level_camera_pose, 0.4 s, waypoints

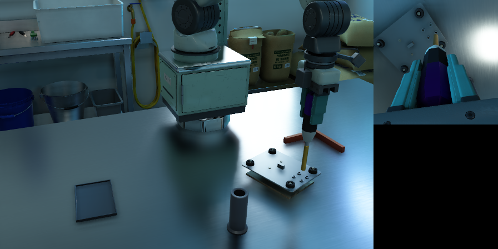R 291 380 813, 0 100 0, 28 0 -96, 32. Camera 1364, 0 44 90, 100 1 0
R573595453500600500528500404032

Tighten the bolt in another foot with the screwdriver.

R584595460500600500554500416000
